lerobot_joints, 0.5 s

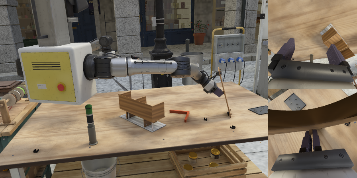R joints 80 68 -105 61 45 -69 103, 494 -783 144, 0 -77 -64, -100 1 0, 7. L joints 86 6 -71 98 88 -109 90, 443 -63 323, 0 0 -100, 0 -100 0, 94. Torso joints 313. Base. Camera -921 -699 629, 90 31 -30, 30 -95 -6
{"right_j1.pos": 80.3, "right_j2.pos": 68.5, "right_j3.pos": -105.1, "right_j4.pos": 60.7, "right_j5.pos": 44.9, "right_j6.pos": -69.1, "right_j7.pos": 103.0, "right_grip.pos": 7, "left_j1.pos": 85.5, "left_j2.pos": 6.2, "left_j3.pos": -70.9, "left_j4.pos": 97.7, "left_j5.pos": 87.9, "left_j6.pos": -109.0, "left_j7.pos": 90.5, "left_grip.pos": 100, "t1.pos": 313.2, "forward.pos": 0.0, "left.pos": 0.0, "turn_left.pos": 0.0}

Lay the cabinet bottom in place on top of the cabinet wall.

{"right_j1.pos": 84.1, "right_j2.pos": 69.7, "right_j3.pos": -108.5, "right_j4.pos": 72.9, "right_j5.pos": 43.5, "right_j6.pos": -77.1, "right_j7.pos": 110.4, "right_grip.pos": 0, "left_j1.pos": 85.8, "left_j2.pos": 6.1, "left_j3.pos": -70.7, "left_j4.pos": 97.6, "left_j5.pos": 88.3, "left_j6.pos": -109.2, "left_j7.pos": 90.5, "left_grip.pos": 100, "t1.pos": 309.2, "forward.pos": -0.2, "left.pos": -0.1, "turn_left.pos": 0.0}
